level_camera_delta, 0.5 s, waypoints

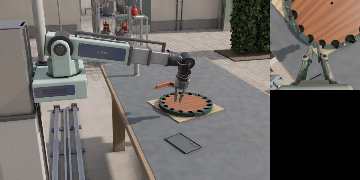R 227 629 1466, -12 98 16, 98 14 -14, 13. Base. Camera 728, 0 37 93, 100 1 0

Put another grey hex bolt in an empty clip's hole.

R511515317483567500500 B500500500
